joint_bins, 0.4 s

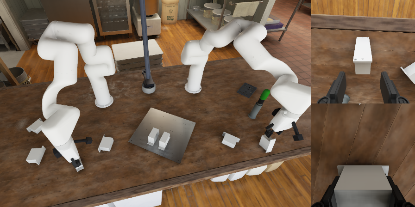R joints 2 15 -19 130 9 36 -134, 499 -469 818, 0 0 -100, 94 34 0, 66. L joints 8 33 -35 94 21 59 -31, 613 532 890, 0 0 -100, 4 -100 0, 55. Camera 989 -171 1624, -68 16 -71, 22 98 0

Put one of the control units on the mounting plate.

148 106 133 132 118 144 189 161 128 128 128 128 128 128 128 158
